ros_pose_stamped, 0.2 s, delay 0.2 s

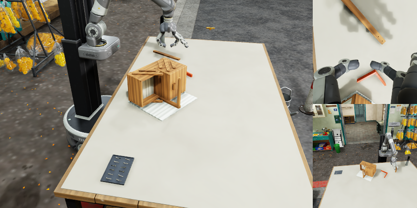R 547 110 120, 2 0 -100, 93 36 2, 28, tips 0 -27 158, 30 124 157, 0 24 160, -30 125 157. Base. Camera 1094 -1647 855, -28 79 -55, 94 34 0
pose: {position: {x: 0.5473, y: 0.1099, z: 0.1203}, orientation: {x: 0.567, y: 0.824, z: 0.006, w: 0.005}}
gripper: {position: 0.0276}
thumb: {thumb_x: 0.0000, thumb_y: -0.0267, thumb_z: 0.1579}
index: {index_x: 0.0303, index_y: 0.1245, index_z: 0.1570}
middle: {middle_x: 0.0000, middle_y: 0.0242, middle_z: 0.1598}
ring: {ring_x: -0.0303, ring_y: 0.1248, ring_z: 0.1567}
base: {forward: 0.0000, left: 0.0000, turn_left: 0.000}

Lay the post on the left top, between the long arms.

pose: {position: {x: 0.5219, y: 0.1739, z: 0.0827}, orientation: {x: 0.352, y: 0.936, z: 0.018, w: 0.008}}
gripper: {position: 0.0275}
thumb: {thumb_x: 0.0000, thumb_y: -0.0266, thumb_z: 0.1579}
index: {index_x: 0.0303, index_y: 0.1243, index_z: 0.1570}
middle: {middle_x: 0.0000, middle_y: 0.0243, middle_z: 0.1597}
ring: {ring_x: -0.0303, ring_y: 0.1249, ring_z: 0.1566}
base: {forward: 0.0000, left: 0.0000, turn_left: 0.001}
